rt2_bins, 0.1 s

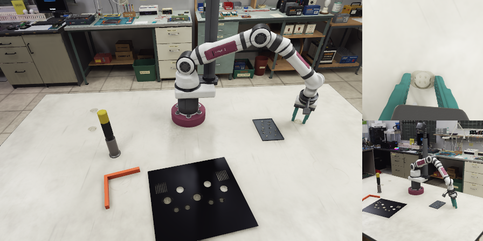R 78 519 18, -22 13 -97, 50 86 1, 36. Camera 883 -28 675, -78 -1 -62, 2 100 -3

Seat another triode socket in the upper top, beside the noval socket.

0 128 128 128 128 128 128 255
